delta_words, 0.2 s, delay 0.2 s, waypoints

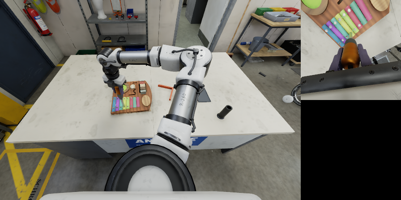R -188 491 447, 1 100 0, 94 -1 -33, 35. Base. Head 0 52. Camera 683, 0 79 62, 100 0 0

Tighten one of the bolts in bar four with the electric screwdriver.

R down 4 cw 1 close 35 B500499500 E495500
